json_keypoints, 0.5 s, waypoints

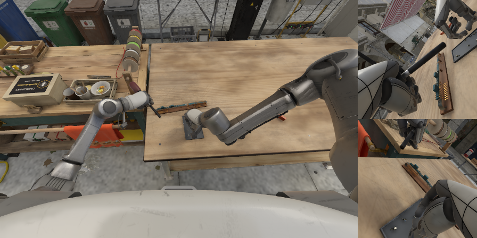R 475 -60 42, 0 0 -100, 86 51 0, 0, tips 18 42 120, 20 60 121, 7 47 74, -11 44 67. L 591 152 78, 47 -21 -86, -40 81 -42, 0, tips 23 -68 113, 22 -45 68, 6 -43 69, -11 -40 63. Base. Head 0 58. Camera 125 1 685, 53 0 -85, 0 -100 0
{"right": {"points": [474.7, -59.5, 162.5, 466.2, -65.0, 42.5, 483.4, -54.7, 42.5], "thumb": [18.3, 41.6, 120.4], "index": [19.5, 60.2, 121.3], "middle": [6.5, 47.1, 74.4], "ring": [-11.0, 43.7, 66.6]}, "left": {"points": [535.0, 178.3, 181.3, 586.8, 160.6, 74.0, 594.9, 144.4, 82.5], "thumb": [23.4, -68.2, 112.6], "index": [22.3, -45.2, 68.3], "middle": [6.3, -43.5, 69.1], "ring": [-10.6, -40.4, 63.0]}, "base": [0.0, 0.0, 0.000], "head": [0.000, 1.013]}

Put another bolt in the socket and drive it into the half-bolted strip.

{"right": {"points": [474.5, -59.8, 162.8, 465.0, -65.8, 42.8, 483.8, -54.5, 42.8], "thumb": [17.3, 37.2, 122.6], "index": [18.3, 63.7, 124.3], "middle": [6.6, 46.9, 79.8], "ring": [-11.0, 43.7, 71.7]}, "left": {"points": [537.8, 178.9, 176.8, 582.6, 159.8, 66.7, 591.1, 143.6, 74.8], "thumb": [24.4, -70.9, 110.8], "index": [22.1, -45.1, 67.4], "middle": [6.3, -46.5, 66.1], "ring": [-10.7, -41.8, 61.3]}, "base": [0.0, -0.1, 0.000]}
